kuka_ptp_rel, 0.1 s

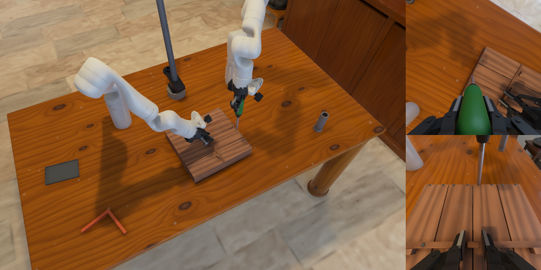R joints -9 46 -42 121 -48 13 120, 391 -9 850, -3 64 -77, 100 5 0, 28. L joints 2 19 -37 102 14 64 -74, 396 138 996, 1 2 -100, 50 -87 -1, 37. Camera 1078 -391 1966, -51 27 -82, 45 89 1

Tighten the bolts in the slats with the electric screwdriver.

L: PTP_REL {A1 0.00, A2 0.02, A3 0.01, A4 0.06, A5 0.02, A6 -0.07, A7 -0.02}
L: GRIP(0.0)
